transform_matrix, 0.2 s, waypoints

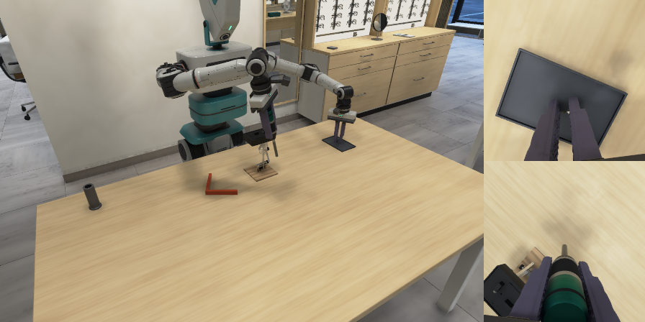R 556 -71 281, 2 23 -97, 49 -85 -19, 34. L 432 476 15, 0 0 -100, -89 -46 0, 13. Base. Camera 1342 -708 784, -71 46 -53, 56 83 -3
right matrix: 0.872 0.490 0.018 0.556 0.473 -0.850 0.231 -0.071 0.128 -0.193 -0.973 0.281; gripper: 0.034
left matrix: 0.456 -0.890 0.000 0.432 -0.890 -0.456 0.005 0.476 -0.004 -0.002 -1.000 0.015; gripper: 0.013
base: 0.000 0.000 0.000

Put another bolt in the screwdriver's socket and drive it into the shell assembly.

right matrix: 0.879 0.477 0.015 0.556 0.461 -0.857 0.229 -0.071 0.123 -0.195 -0.973 0.283; gripper: 0.024
left matrix: 0.455 -0.890 0.000 0.432 -0.890 -0.455 0.003 0.476 -0.003 -0.001 -1.000 0.015; gripper: 0.020
